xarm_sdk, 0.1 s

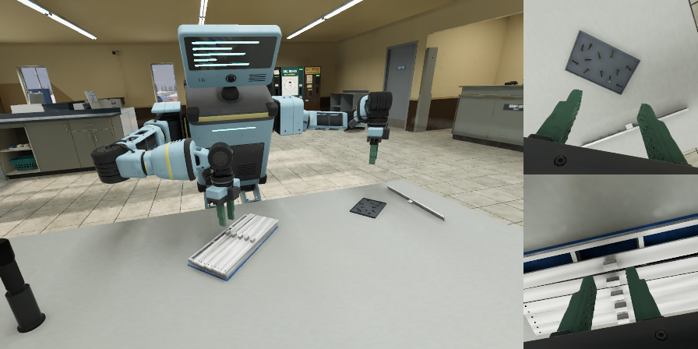R 441 -85 83, -1 0 -100, -72 69 1, 34. L 370 492 200, 0 0 -100, -74 67 0, 63. Base. Camera 1173 -145 474, -92 23 -32, 25 97 -4
right.set_servo_cartesian([441.1, -85.2, 82.6, 179.6, -0.2, -133.8])
right.set_gripper_position(262)
left.set_servo_cartesian([370.1, 492.0, 199.9, -179.8, -0.2, -132.1])
left.set_gripper_position(485)
base.move(0.0, 0.0, 0.0)

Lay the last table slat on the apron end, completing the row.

right.set_servo_cartesian([441.0, -85.2, 82.7, 179.6, -0.2, -133.8])
left.set_servo_cartesian([379.6, 531.1, 172.9, -179.8, 0.3, -123.1])
left.set_gripper_position(438)
base.move(-0.1, 0.1, 0.0)
